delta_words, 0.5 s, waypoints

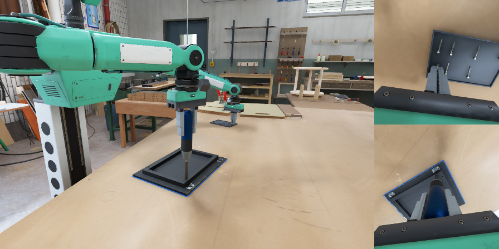R 0 201 639, 0 100 -1, -78 -1 -63, 34. L 295 376 1365, 0 100 0, -74 0 67, 2. Base. Camera 391, 0 28 96, 100 0 0

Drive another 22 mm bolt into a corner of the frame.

R down 6 tipaway 0 close 34 L left 17 up 24 near 18 tipnear 1 cw 2 tipleft 4 close 2 B500500500
